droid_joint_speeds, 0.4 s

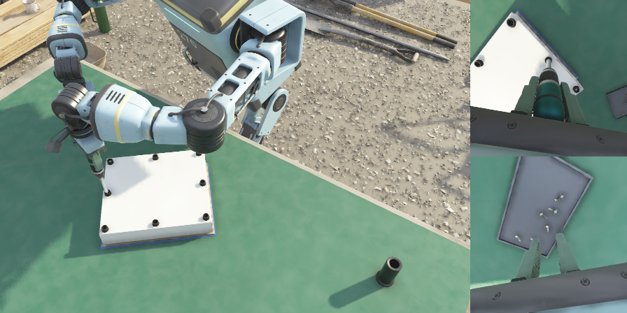R joints 92 48 -91 109 70 -81 163, 445 -237 803, -1 -3 -100, 98 -18 0, 23. L joints 111 26 -85 83 87 -94 57, 562 131 969, 1 0 -100, 0 -100 0, 31. Torso joints 435. Base. Camera 745 915 1819, -43 -49 -76, -76 65 0

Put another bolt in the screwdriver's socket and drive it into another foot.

[0.00, 0.00, 0.00, 0.00, 0.00, 0.00, 0.00, 0.79, -0.01, 0.01, 0.01, 0.02, 0.00, 0.01, 0.01, 1.00, 0.000, 0.000, 0.000, 0.000]
